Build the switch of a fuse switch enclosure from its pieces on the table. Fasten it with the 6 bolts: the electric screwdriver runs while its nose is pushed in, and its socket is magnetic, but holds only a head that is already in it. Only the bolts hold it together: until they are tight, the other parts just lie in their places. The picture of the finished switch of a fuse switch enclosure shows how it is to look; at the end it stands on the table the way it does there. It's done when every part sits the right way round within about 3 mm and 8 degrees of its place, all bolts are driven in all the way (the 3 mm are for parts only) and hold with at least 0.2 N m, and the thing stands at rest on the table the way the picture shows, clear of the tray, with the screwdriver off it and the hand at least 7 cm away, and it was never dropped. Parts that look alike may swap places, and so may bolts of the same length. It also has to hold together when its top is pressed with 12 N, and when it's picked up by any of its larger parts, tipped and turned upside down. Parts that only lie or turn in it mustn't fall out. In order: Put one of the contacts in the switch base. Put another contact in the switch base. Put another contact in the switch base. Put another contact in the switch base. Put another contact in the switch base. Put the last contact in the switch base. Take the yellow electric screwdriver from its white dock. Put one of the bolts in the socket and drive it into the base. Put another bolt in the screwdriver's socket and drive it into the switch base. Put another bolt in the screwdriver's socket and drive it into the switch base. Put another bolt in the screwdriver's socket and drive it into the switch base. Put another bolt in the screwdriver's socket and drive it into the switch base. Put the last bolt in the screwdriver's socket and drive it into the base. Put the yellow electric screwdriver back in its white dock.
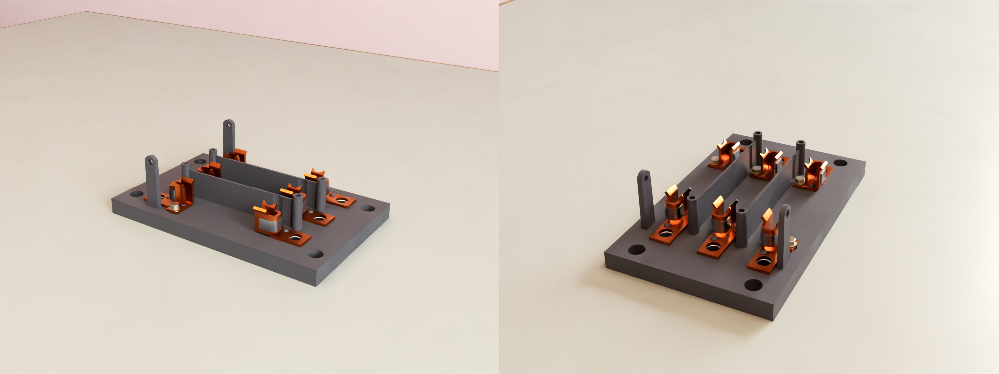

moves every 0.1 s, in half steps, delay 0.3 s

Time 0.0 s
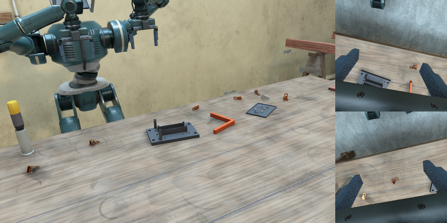C523 R399557535499600499591501542110e332527509 L467553578500600500591500542110e489500649

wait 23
B501501500
B503505500
B506509500
B510514500
B513518500
B516523500
B519526500
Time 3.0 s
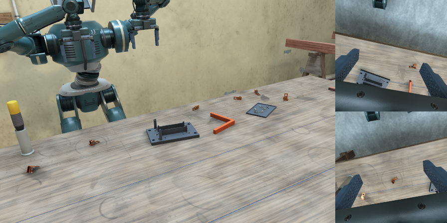C523 R401556535500600499591501542110e335527509 L469553577500600500591500542110e491500649

B521529500
B522532500
B524534500
B526536500
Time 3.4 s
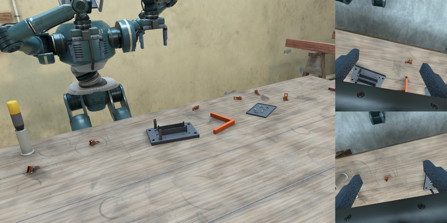C523 R412556533499600499591501542110e346527506 L480553575500600500591500542110e502500647

B527537500
B527538500
B526538500
B526538500
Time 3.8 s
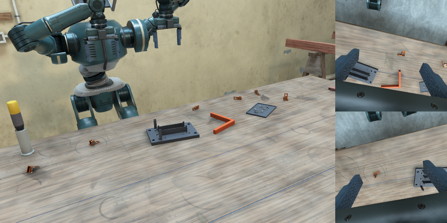C523 R430556529499600499591501542110e363527503 L498553572500600500591500542110e519500643

B526536500
B525534500
B523532500
B521530500
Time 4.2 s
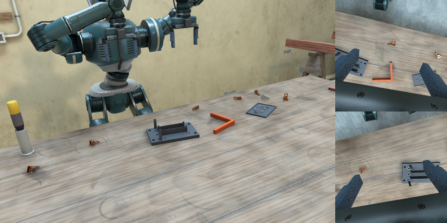C523 R450556526499600499591501542110e383527500 L518553568500600500591500542110e539500640

B519527500
B516523500
B513519500
B510515500
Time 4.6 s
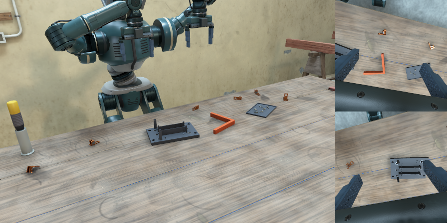C523 R469557522499600499591501542110e404527496 L537553565500600500591500542110e560500636

B507510500
B504505500
hold
hold
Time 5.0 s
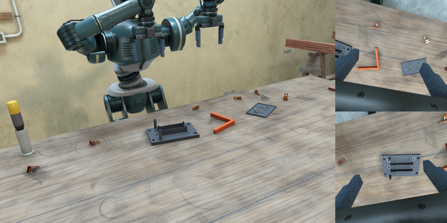C523 R477557521499600499591501542110e410527495 L545553563500600500591500542110e567500635

hold
hold
hold
hold
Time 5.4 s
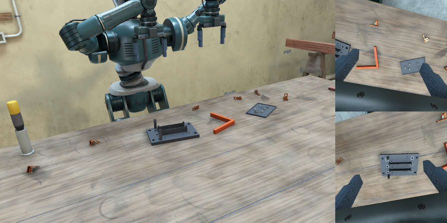C523 R478557520499600499591501542110e412527494 L547553563500600500591500542110e568500635

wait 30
L506500501500496500500
L514500503498488499500
L522502506497478498500
L531504511497470498500e499508522
L540506515497462498500
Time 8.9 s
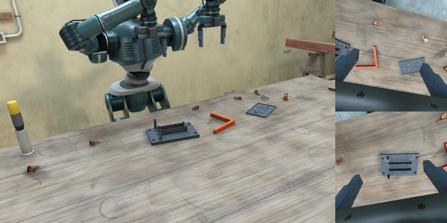C523 R479557520499600499591501542110e412527494 L548553563500600500590500544110e568500635

L546506517497454498500e500516532
L551510520496446500500
L555514524496440500500e501526539
L556520527495438502500
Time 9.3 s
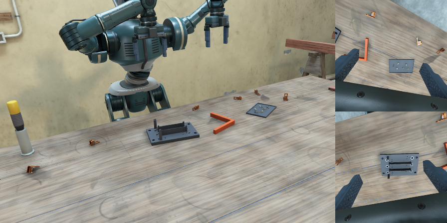C523 R479556520499600499591501542110e412527494 L555554566501600498576501565110e569502639

L557524530495434502500
L555530529495430504500
L552536529495428504500
L546542528497430505500e504544530
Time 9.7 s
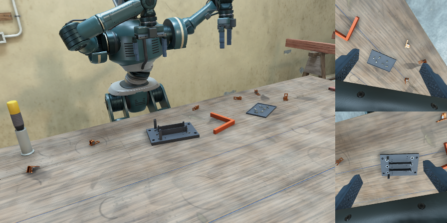C523 R479557520499600499591501542110e412527494 L566557571502600494540504592110e569509647

L541548525499432506500e511552522
L535552520501432507500e512552516
L530554517501434507500e512550511
L524554511503438506500e513550505
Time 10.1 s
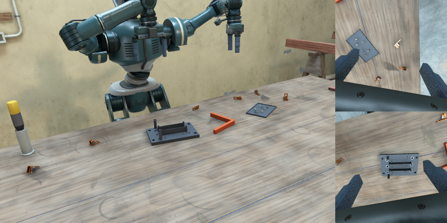C523 R478557520499600499591501542110e412527494 L577565577501600492488508599110e570518655

L518552505503442506500e513546498
L512552502504446505500e512546495
L510548499505450503500e514540492
L506546494505456503500e513536489
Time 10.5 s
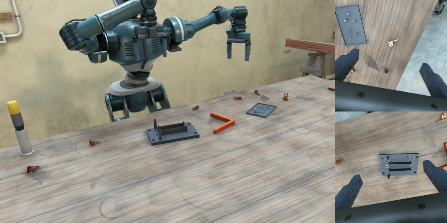C523 R479557520499600499591501542110e412527494 L583577580499600494443505582110e572528658

L504540493504462500500e511530488
L502534492504466500500
L502526492503470499500e510518487
L501526494504476500500
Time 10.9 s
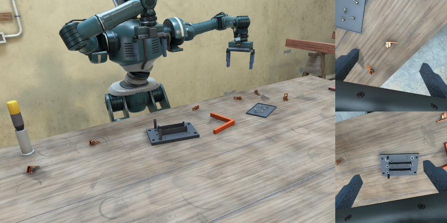C523 R479557520499600499591501542110e412527494 L584588579498600496418500557110e575537656

L501518494504482497500
L500514496504486497500
L499508497501492498500
L501504498500496500500
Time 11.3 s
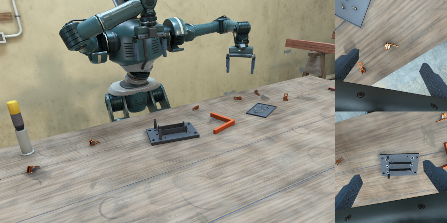C523 R479556520499600499591501542110e412527494 L585593578498600499408499539110e577542653

hold
L500500500
hold
hold
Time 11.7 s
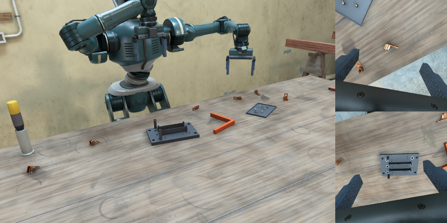C523 R479557520499600499591501542110e412527494 L585595577500600500406499534110e578542652

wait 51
R498502499500502500494 L500502500500500500489
R488512493500514500500e479492500 L499512502501502498500
R476522486500532500484e455482502 L498526503503504499468e501506498
R458534476500550500500e431474505 L496540502504506498500
R447544468500562500486 L497552501504508497465
R441550462500566500500e420512503 L495562504506510497500
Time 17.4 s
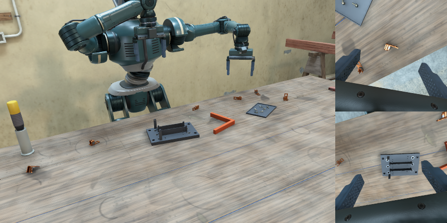C523 R478558520499600499592501539104e410527494 L585596577500600500406500534101e578542652

R439554458500568500485 L494566506506512497500
R440552459500570500500 L496558507506512497500
R443552463500570500485 L498550508505510498500
R442550465500570500500 L499536506504506498500
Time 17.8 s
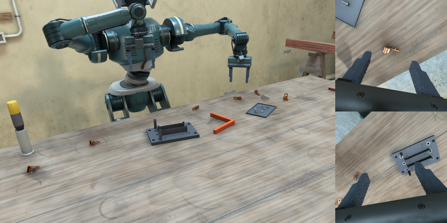C523 R467567513499600499600501497081e395526495 L584607578502600504408500540065e579544650

R441546467500570500486 L498524503503504499500
R439546466500570500500e433520524 L499512502
R437548465500568500488
R438546463500570500500 L500500500
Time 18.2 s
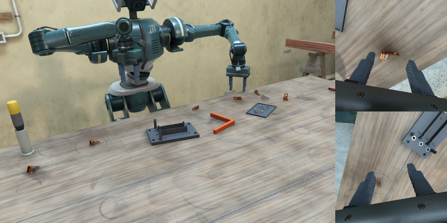C523 R454578505499600500585501447057e379532497 L583617579504600508411500546057e580546648

R437548462500570500500
R439550461499568502500
R440552464499568502500
R444552464500570500500
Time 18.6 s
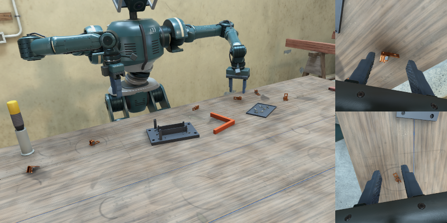C523 R439589496499600501541501409036e362539505 L583619579504600508412499547057e580547648

R445550462500570500500e465512529
R447546463500570500500 Le501496498
R448544466500568500500
R454554472500562500500
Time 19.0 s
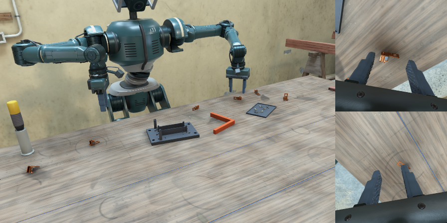C523 R427599489499600501497501400036e355543509 L583619579504600508412499547057e580547648

R466564479499554502500
R482560487499538502500
R493550496500522500500
R500528500498510499500
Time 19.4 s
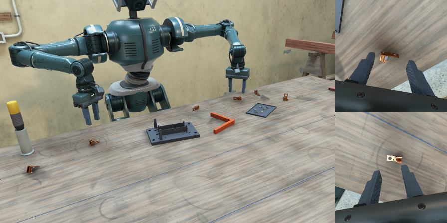C523 R416610482500600502449502414036e349544514 L583619579504600508412499547057e580546647

hold
hold
hold
hold
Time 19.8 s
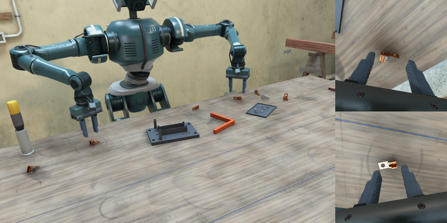C523 R413620481500600501433501426036e349547514 L583619579504600508412499547057e580546647

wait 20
L500502500501500498494
L502516501
L503532502501498498500
L503536502
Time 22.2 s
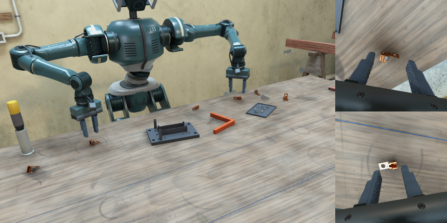C523 R413620481500600501433501426036e349547514 L583619579504600508412500547057e580546647

L503532502501500498500
L502526501
L499522502
L499514502
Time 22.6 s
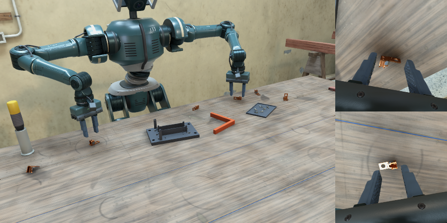C523 R413620481500600501433501426036e349547514 L584625580505599509411500546051e580548646

hold
hold
L500500500500500500481
hold
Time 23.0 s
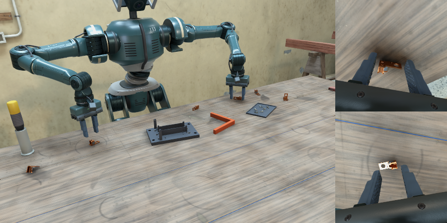C523 R413620481500600501433501426036e349547514 L584629580505599509411500546051e581549645

hold
hold
hold
hold
L500500500500500500490
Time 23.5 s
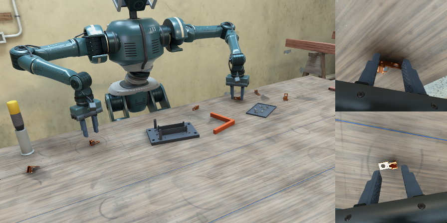C523 R413620481500600501433501426036e349547514 L584629580505599509411500546040e581549645

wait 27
R500492500500500500503 L500490500
R500474500501498498500 L503470499
R510458506503496495496 L501444498500496500500
R532450520505494491500 L497424501501488503500
R554454535507490488500 L484420496502478508500
R570464547506488485500 L465434485507462516500
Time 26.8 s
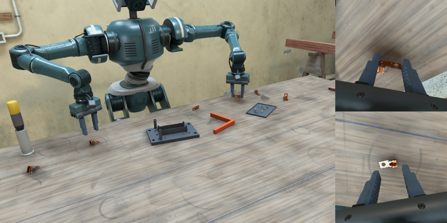C523 R414615481502600502434503425036e349546515 L584623580505599509411501545039e580547646

R578476553507488483500 L445458471512448519500
R580482554507488483500 L430478461514442520500
R579482551505488482500 L421488458517440519500e517526441
R579482551505488482500 L418488458520440518500
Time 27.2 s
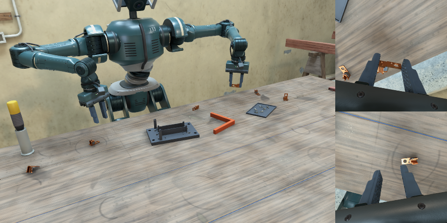C523 R426608489510599506440511421034e350545513 L579609578496599513404492526039e580546647

R579482551506488481500 L420486459522440517500
R578480553506488481500 L420488459527442517500
R577478550504488481500 L422490458531444515500e506522437
R580478550504488481500 L424492459533444514500
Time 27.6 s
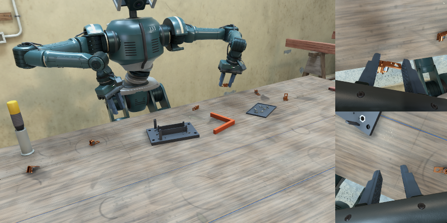C523 R443604500522597511450521416034e357544508 L562606569475595519404479480039e584552634

R580478550504490481500 L425492458534444512500
R580478550504490481500 L423492457536446513500
R579478551505488480500e555496476 L423490457541450514500
R581476555503488479500 L422490456543452513500e491520438
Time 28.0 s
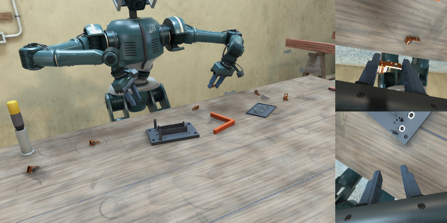C523 R460599511533593517461530413034e366545502 L546604560455586526424479438039e585557621

R582474558502490480500e566498477 L419490457545452509500
R579474559502490480500 L421488458548454509500e487528442
R579470556500490479500e569494484 L423482457550458510500
R574478551502490480500 L429486460551462511500e482526446
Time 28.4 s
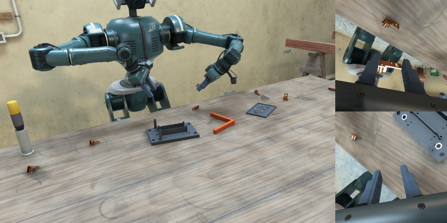C523 R477595523545587522473537411034e378545496 L530603550438572531453498412039e583562608

R567478540501492482500e558496491 L440484464543468508500
R548490529502494488500 L453492473534476505500
R529488518500496491500 L470492483521486503500
R511498509 L488500493
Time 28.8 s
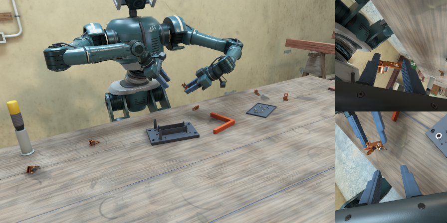C523 R494590534554580527485541410034e393545492 L514600541424555534480530407039e580566595

L498500499502498501500
L500500500
hold
hold
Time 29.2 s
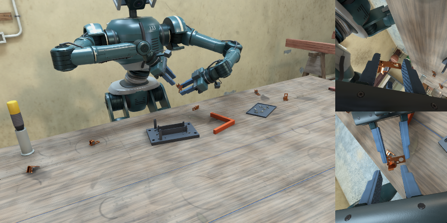C523 R499588537558577528489542410034e400545492 L509598538420549534487542410039e577568591

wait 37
R503506502500500500496
R513520505
R519532506
R518530508
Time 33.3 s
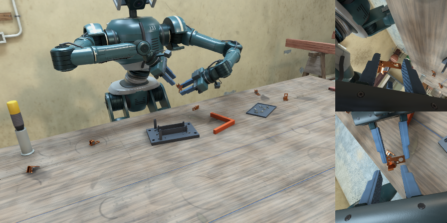C523 R499588537558577528489542410034e400545492 L509598538420549534488542410039e578568591

R516522509
R512518507
R510516506
hold
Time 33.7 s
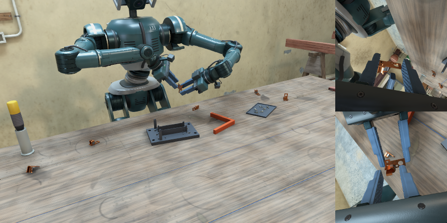C523 R503593539558577528489542410030e404549492 L509598538420549534488542410039e578568591

hold
R500498500500500500481
hold
hold
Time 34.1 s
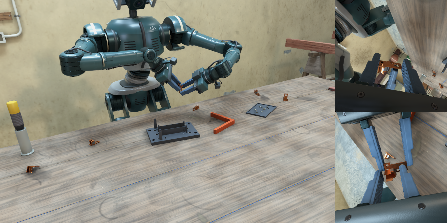C523 R505596540558577528489542410030e406550492 L509598538420549534488542410039e578568591

hold
hold
hold
hold
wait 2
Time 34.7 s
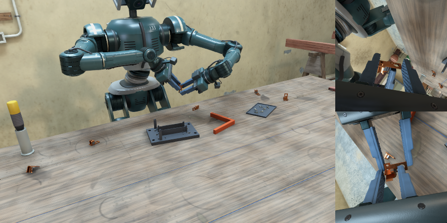C523 R505596540558577528489542410020e406550492 L509598538420549534488542410039e578568591

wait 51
L500500500500500500514
L500500500500500500511
hold
hold
L503498499
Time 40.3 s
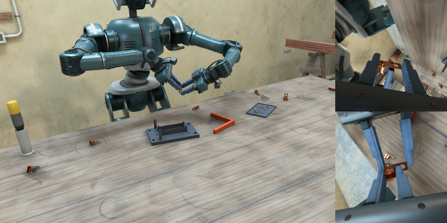C523 R505596540558577528489542410018e406550492 L509598538420549534488542410044e578568591

L518490492
L537480484
L557472480496502495500
R499500497 L573472481490504490494
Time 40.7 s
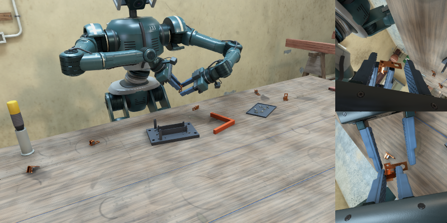C523 R505596540558577528489542410018e406550492 L509598538420549534488542410050e578568591

R490492490503504504500 L575488494475510475500
R478488478504510509500 L572506506463516461490
R469500457506522522500 L573516514456522452500
R465520439510534535500 L574520516457524450496
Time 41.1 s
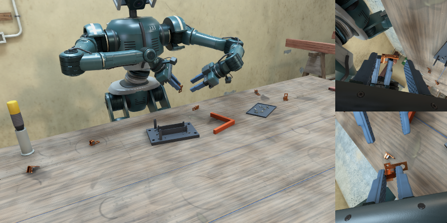C523 R504596539557577528488542410018e406550492 L522593534423555532488537408045e579564590

R463530431510544543500 L575522517462526449500
R462530433509548544500e504472500 L573520518465528448500
R461530430505550544500 L573518518468528447500e511480545
R462528428501550542500 L567516515473526450500
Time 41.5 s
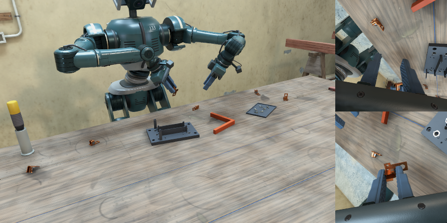C523 R498597529547585523463543417018e402547492 L538596537453586520481512403036e583556598

R461528427498552540500 L553510512479522460500
R460528429494552538500 L536506509486516472500
R464528434492550535500 L519502504493508484500
R470530439492546530500 L506500501
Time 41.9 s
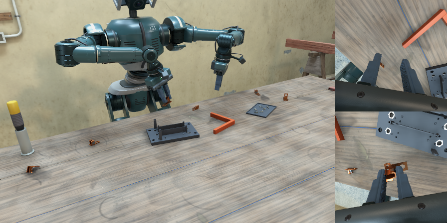C523 R489603515524596513425527440018e404542492 L552599541490599505464501407036e585552607

R480536461493532521500
R491536483496518511500
R497524496497506505500
hold
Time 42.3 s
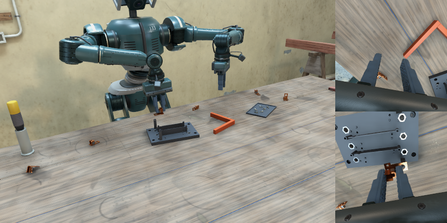C523 R482611501502600503404503472018e409540492 L555600542500600500459500409036e585551611

hold
hold
hold
hold
hold
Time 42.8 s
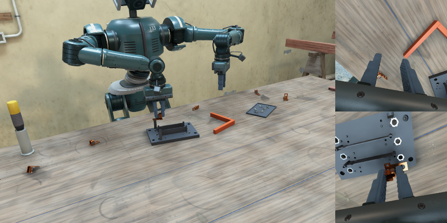C523 R481613500500600501403500475018e410541492 L555600542500600500459500409036e585551611

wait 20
R496500503500502500500
R494502506
R493512505
R495526502
R498538499
R501542498
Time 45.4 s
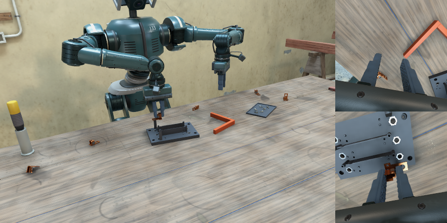C523 R481614501500600501403500476018e410541492 L555600542500600500459500409036e585551611

R499540497498500499500
R499532497
R498522499
hold
